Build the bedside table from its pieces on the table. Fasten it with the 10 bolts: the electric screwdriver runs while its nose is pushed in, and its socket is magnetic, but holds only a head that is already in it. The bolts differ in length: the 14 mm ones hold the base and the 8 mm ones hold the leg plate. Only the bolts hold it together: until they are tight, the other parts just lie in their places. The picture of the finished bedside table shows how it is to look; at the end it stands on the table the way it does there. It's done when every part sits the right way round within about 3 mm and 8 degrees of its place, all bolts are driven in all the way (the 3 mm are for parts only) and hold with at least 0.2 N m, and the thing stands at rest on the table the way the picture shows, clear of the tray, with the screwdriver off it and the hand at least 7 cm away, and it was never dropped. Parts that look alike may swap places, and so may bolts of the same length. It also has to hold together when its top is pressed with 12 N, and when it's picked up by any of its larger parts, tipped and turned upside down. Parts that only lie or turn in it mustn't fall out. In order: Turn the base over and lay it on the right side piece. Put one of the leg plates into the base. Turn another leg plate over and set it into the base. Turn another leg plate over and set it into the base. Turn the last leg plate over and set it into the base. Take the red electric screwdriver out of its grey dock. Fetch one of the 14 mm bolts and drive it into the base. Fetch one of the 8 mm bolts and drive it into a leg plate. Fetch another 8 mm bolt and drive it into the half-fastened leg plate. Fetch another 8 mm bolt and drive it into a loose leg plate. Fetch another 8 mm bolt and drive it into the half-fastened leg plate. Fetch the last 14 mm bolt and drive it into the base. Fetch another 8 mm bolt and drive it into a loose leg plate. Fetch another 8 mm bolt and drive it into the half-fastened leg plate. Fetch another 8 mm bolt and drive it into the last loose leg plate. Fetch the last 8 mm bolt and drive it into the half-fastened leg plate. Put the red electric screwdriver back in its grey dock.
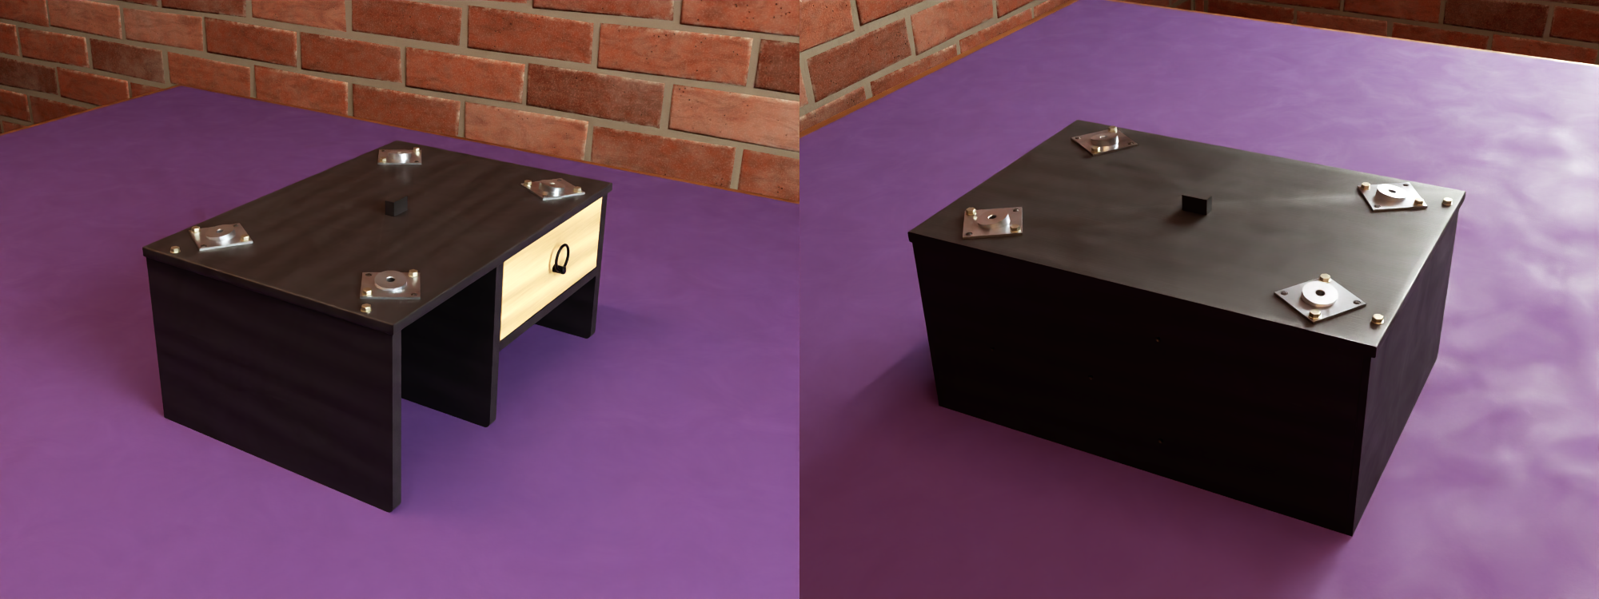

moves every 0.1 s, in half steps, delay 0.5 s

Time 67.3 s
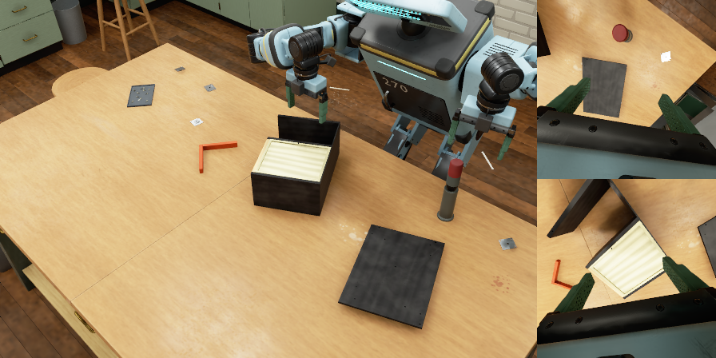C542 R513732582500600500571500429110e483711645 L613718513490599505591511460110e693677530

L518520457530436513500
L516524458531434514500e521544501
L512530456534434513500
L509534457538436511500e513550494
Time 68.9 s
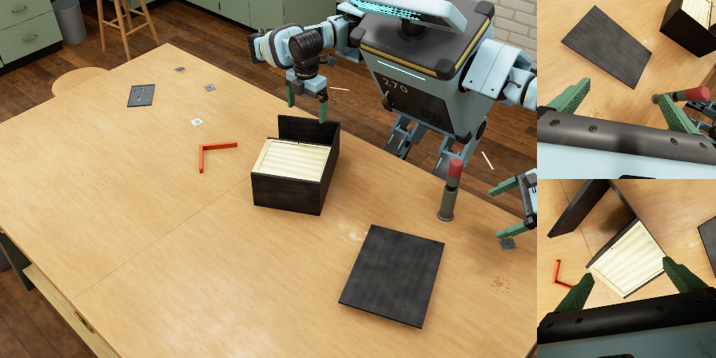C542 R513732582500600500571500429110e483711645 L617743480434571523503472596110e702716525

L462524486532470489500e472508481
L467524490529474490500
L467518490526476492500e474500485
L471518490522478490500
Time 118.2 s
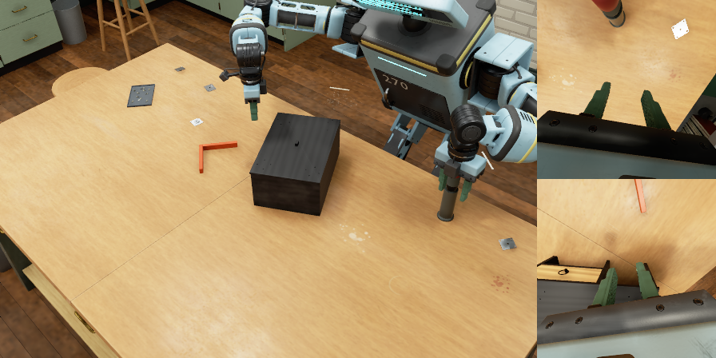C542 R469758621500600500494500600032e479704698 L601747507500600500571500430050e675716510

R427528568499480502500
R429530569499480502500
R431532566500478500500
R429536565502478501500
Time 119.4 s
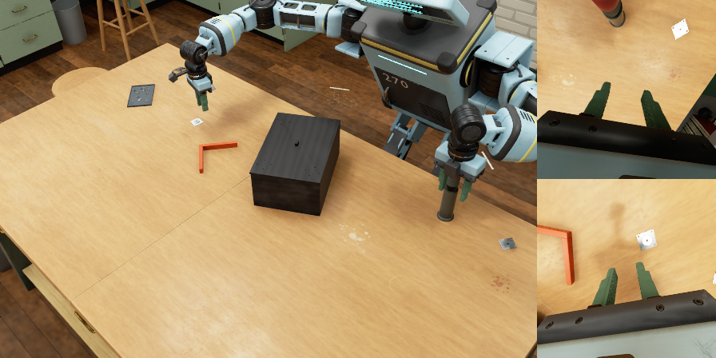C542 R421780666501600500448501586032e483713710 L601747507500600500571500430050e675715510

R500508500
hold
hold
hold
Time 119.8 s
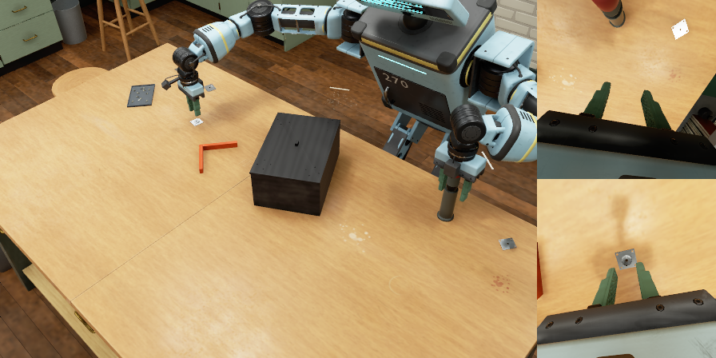C542 R415789671500600500442500581032e481717706 L601747507500600500571500430050e675715510

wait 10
R500504500
R500510500
R502520501
R502526501
R501526498
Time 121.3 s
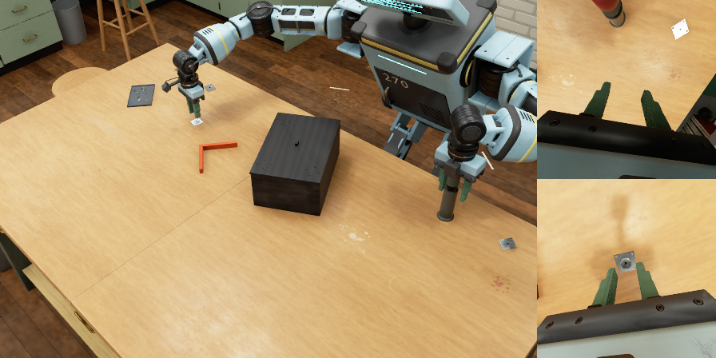C542 R415790671500600500442500581032e481717706 L601747507500600500571500430050e675715510

R499522497
R500516500500498500500
R500510500
hold
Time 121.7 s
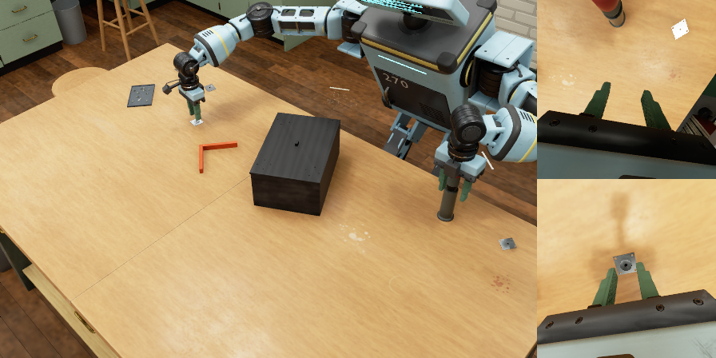C542 R415794672500600500442500581032e481719706 L601747507500600500571500430050e675715510

R500502500
R500502500500500500469
hold
R500500500
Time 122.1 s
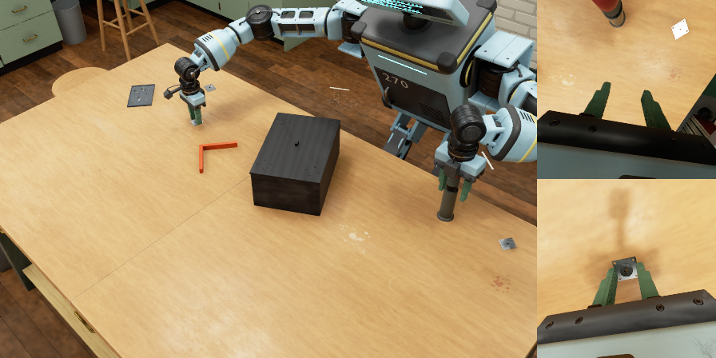C542 R415798671500600500441500581032e481720704 L601747507500600500571500430050e675715510

hold
hold
hold
hold
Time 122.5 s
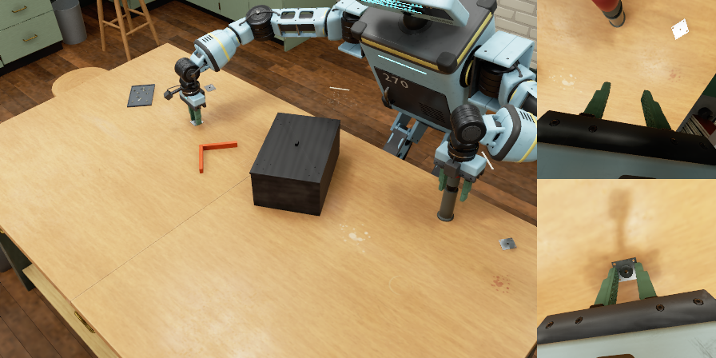C542 R415798671500600500441500581020e481720704 L601747507500600500571500430050e675715510

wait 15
R499494502
R499488502
R502476497
R506462490
R516450477
R526444460
R535446444
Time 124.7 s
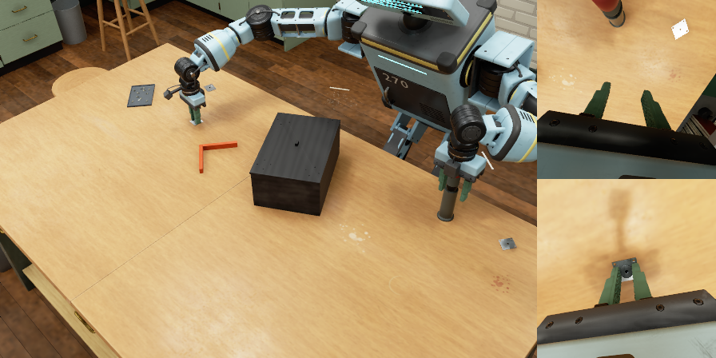C542 R415797672500600500441500581019e481720705 L601747507500600500571500430050e675715510

R543450432500498500500
R547452425
R548454424
R549456422499498497500e491480476
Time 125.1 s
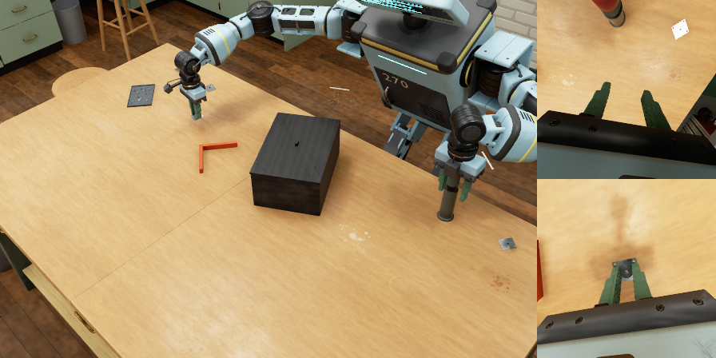C542 R418787666500600500441500581019e482716708 L601747507500600500571500430050e675715510

R546458423
R545460424500498500500
R545464424
R548468424
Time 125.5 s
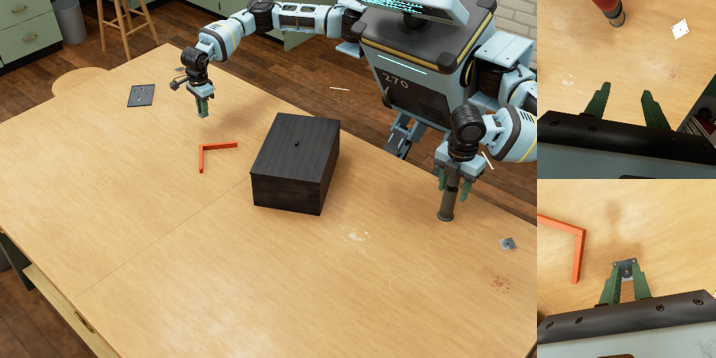C542 R428776651499600500441499581019e481713706 L601747507500600500571500430050e675715510

R549466422
R548466419500498500500
R549470417e492480442
R549474417500498500500
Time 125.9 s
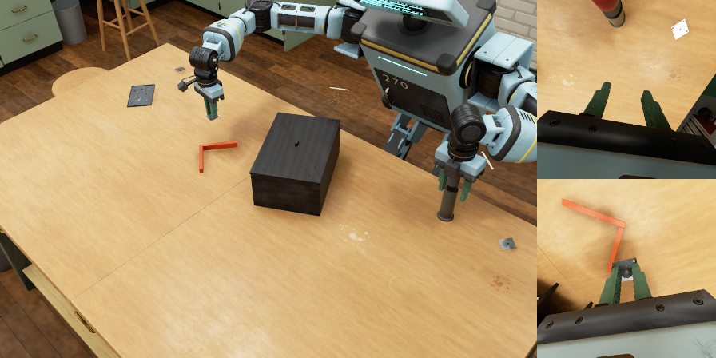C542 R439767634499600500440500580019e479709699 L601747507500600500571500430050e675716509

R548474415
R548478415499498497500
R550478416
R552480417500498500500
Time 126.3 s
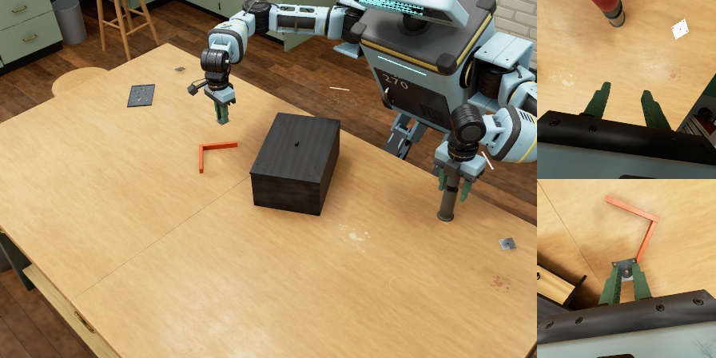C542 R449760616499600500439500579019e477706688 L601747507500600500571500430050e675716510

R552482417e512482426
R552486417
R552488417
R550498420500498500500
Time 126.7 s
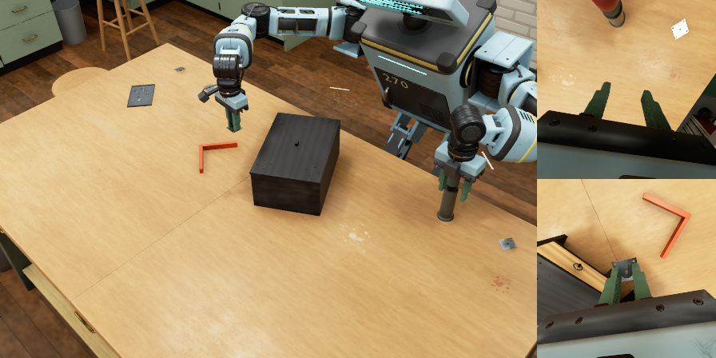C542 R460755597500600500438500578019e477703672 L601747507500600500571500430050e675715510

R542504425
R532516442
R522524462
R511524481
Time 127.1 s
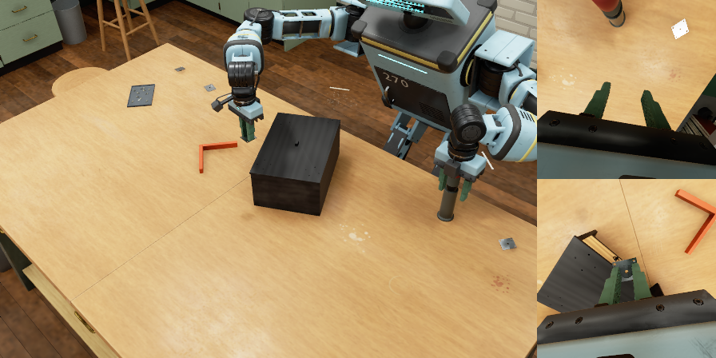C542 R472752579500600500437500578019e481700655 L601747507500600500571500430050e675715510

R503518495
R500510500
hold
hold
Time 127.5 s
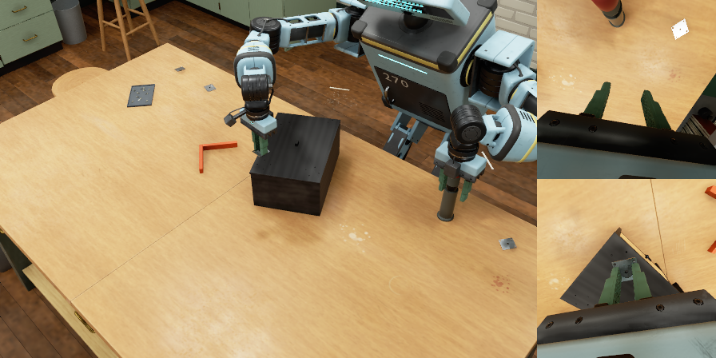C542 R480755566500600500437500577019e485702642 L601747507500600500571500430050e675715510

hold
hold
hold
hold
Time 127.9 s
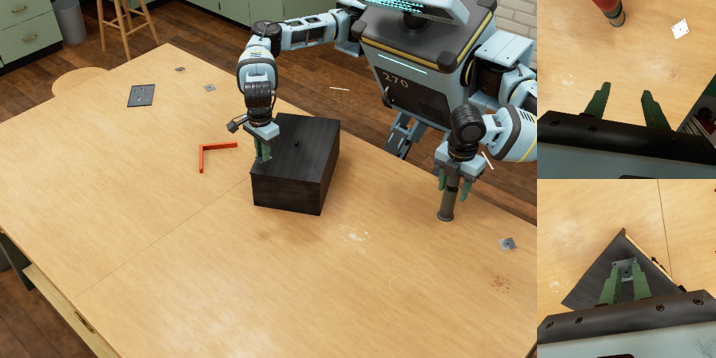C542 R480757565500600500437500577019e485703642 L601747507500600500571500430050e675715510

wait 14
R500502500
R500504500
R500510500
R500514500
R500518500
R500518500
R499516502
R499512502
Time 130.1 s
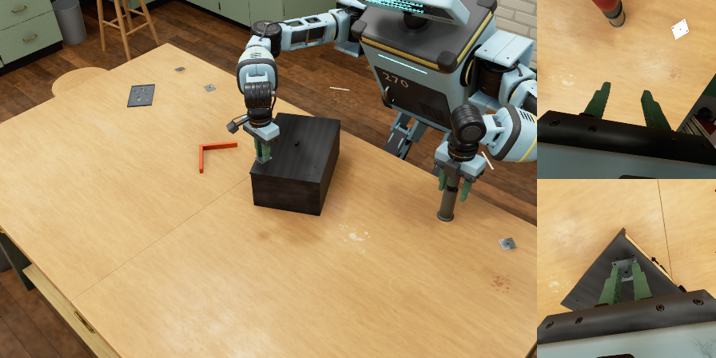C542 R480758565500600500437500577019e485704642 L601747507500600500571500430050e675715510

R500510500
R500506500
R500504500
hold
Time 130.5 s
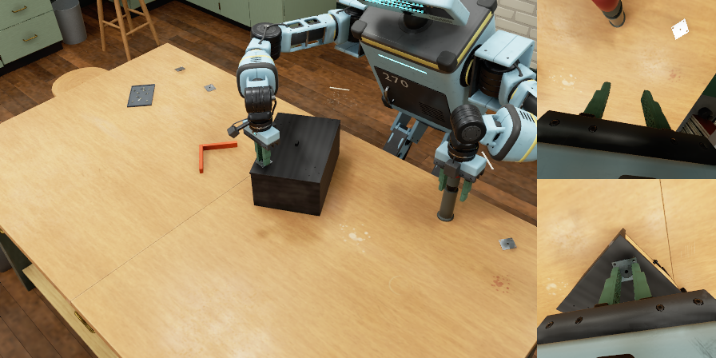C542 R480762565500600500437500577019e485706642 L601747507500600500571500430050e675715510

hold
hold
hold
hold
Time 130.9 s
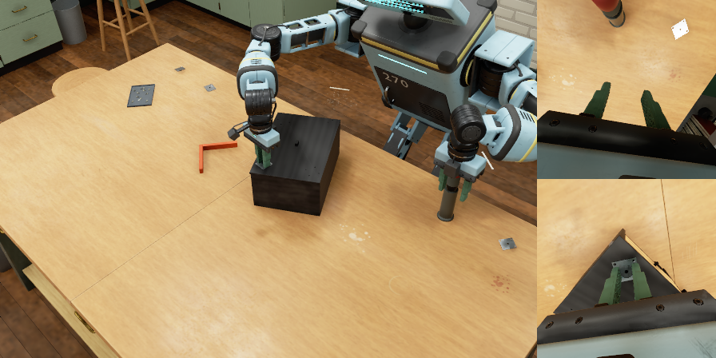C542 R480764565500600500437500577019e485706642 L601747507500600500571500430050e675715510

hold
hold
hold
hold
hold
hold
hold
R500502500
hold
hold
hold
R500504500
hold
hold
hold
hold
hold
hold
hold
hold
R500504500500500500515
R500504500500500500509
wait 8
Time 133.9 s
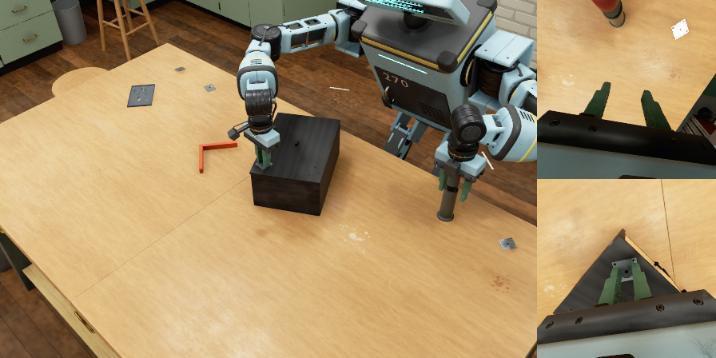C542 R480764565500600500437500577028e485706642 L601747507500600500571500430050e675715510

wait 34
R501498498
R500492500500498500522
R498480508500496500500
R492470521500494500500
R480472542500488500500
R470482562500482500500e477484563
R463492578500478500500 Le498504499
R463500590500476500500
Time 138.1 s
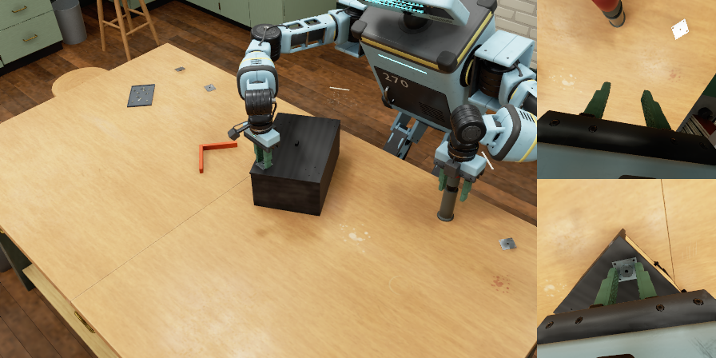C542 R480763565500600500436500577036e485705643 L601747507500600500571500430050e675715510

R461504589498474499500
R460518588501474498500
R459518585501474498500
R461522589500474500500
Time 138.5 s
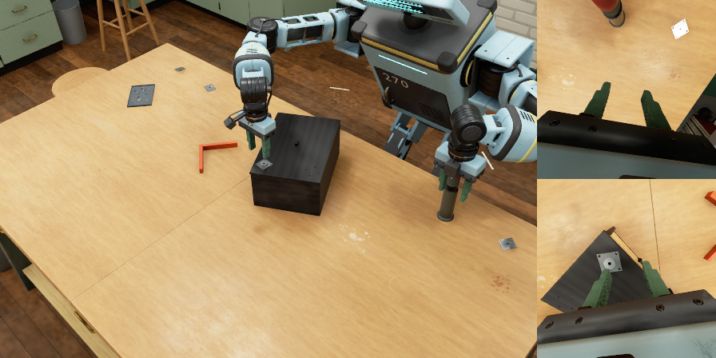C542 R475758576500600500428500570050e480702655 L601747507500600500571500430050e675716509

R461522593502476501500
R460520595502476501500
R459522592500474500500
R459524589500474500500
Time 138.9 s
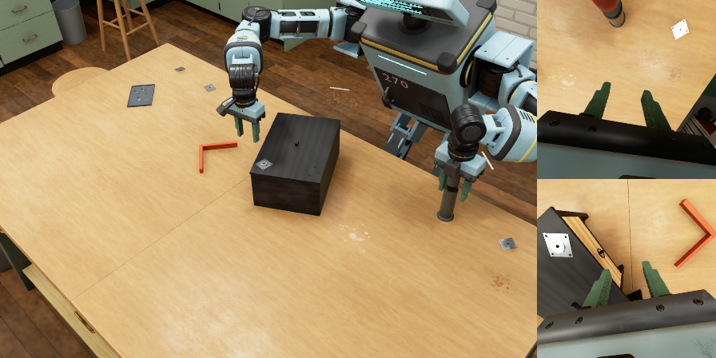C542 R466760596500600499416500554050e477705674 L601747507500600500571500430050e675715510

R460524588501474498500
R457524588501474498500
R455528587500476500500e519506558
R457528588502476501500
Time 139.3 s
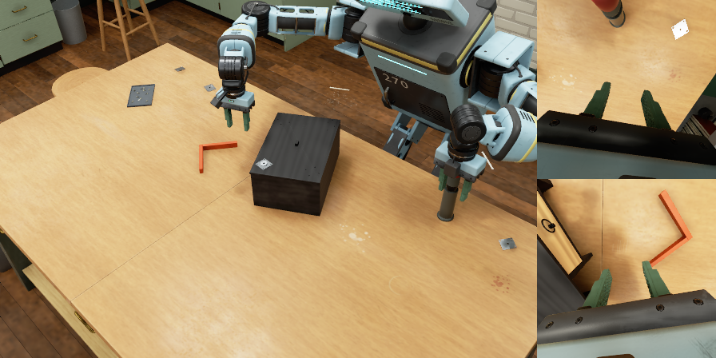C542 R457764616499600499407500537050e478708693 L601747507500600500571500430050e675715510

R457528588502474501500
R459530589500474500500
R460526588500474500500
R462528587500474500500
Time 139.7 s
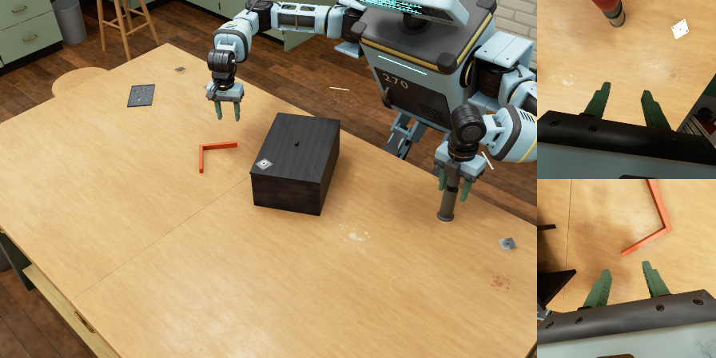C542 R448770636500600499402500517050e481711707 L601747507500600500571500430050e675715510

R462528584499474502500
R461528586500474500500
R461526586500474500500
R463526585502474501500
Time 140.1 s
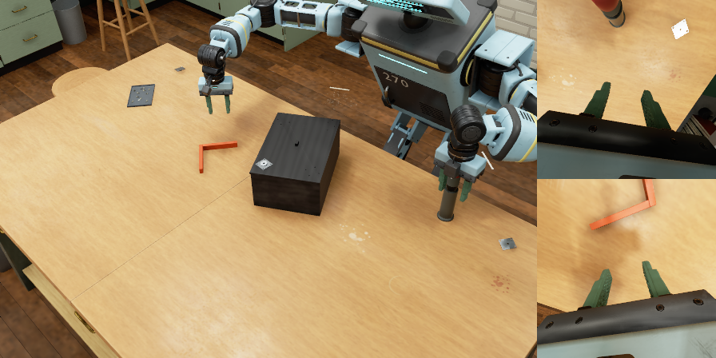C542 R439776655500600500400500498050e486713717 L601747507500600500571500430050e675715510

R462526587502474501500
R461526586500474500500
R461524582500476500500
R467520576500478500500
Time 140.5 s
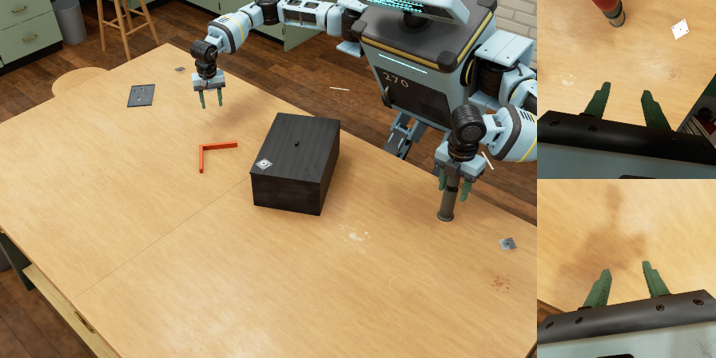C542 R430782674500600500402500478050e489714723 L601747507500600500571500430050e675715510

R474514559499482502500
R484508539501488503500
R491504520
hold
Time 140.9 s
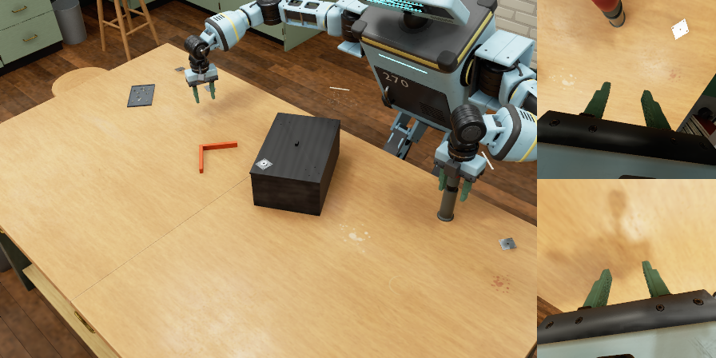C542 R422788694500600500409500460050e490716724 L601747507500600500571500430050e675715510

R500500500
hold
hold
hold
